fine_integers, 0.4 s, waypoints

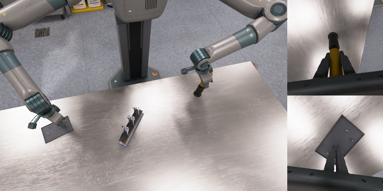R 495 -539 15, 0 0 -100, -71 -71 0, 5. L 481 277 116, -1 42 -91, -100 0 2, 33. Camera 922 -217 922, -48 15 -87, 25 97 3
49471,-53854,1512,29023,-11989,-46,515,48052,27718,11604,-19848,19902,4543,3331

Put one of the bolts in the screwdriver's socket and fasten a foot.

49619,-53994,1566,29015,-11991,-15,15,48069,27715,11549,-19841,19788,4391,33
